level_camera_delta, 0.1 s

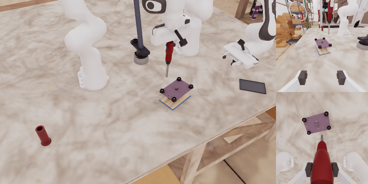R 154 613 951, 1 100 0, -88 1 -48, 37. L 513 775 1049, -90 18 -41, -41 0 91, 60. Camera 1705, 0 70 72, 100 0 0

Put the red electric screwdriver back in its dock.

R453494475500500501490 L500500500500500500500
